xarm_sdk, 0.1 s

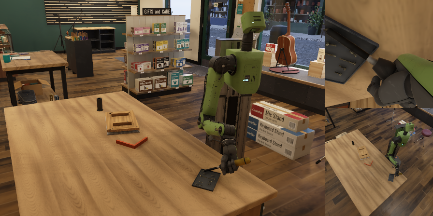R 595 -303 62, 88 -47 -3, 17 37 -91, 0, tips 35 64 102, 20 37 68, 5 36 68, -10 34 62. Base. Camera 1602 -786 750, -92 17 -34, 18 98 1
arm.set_servo_cartesian([595.4, -302.5, 62.4, -92.2, 24.1, -119.2])
arm.set_gripper_position(0)
arm.move_thumb(35.4, 64.0, 102.5)
arm.move_index(20.1, 37.4, 67.6)
arm.move_middle(5.5, 36.2, 67.6)
arm.move_ring(-9.6, 33.6, 61.7)
base.move(0.0, 0.0, 0.0)

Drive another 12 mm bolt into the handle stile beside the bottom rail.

arm.set_servo_cartesian([594.3, -304.4, 62.3, -92.1, 24.5, -119.3])
arm.move_thumb(34.7, 65.4, 101.7)
arm.move_index(20.9, 46.5, 57.4)
arm.move_middle(5.3, 44.2, 59.9)
arm.move_ring(-10.1, 41.5, 54.2)
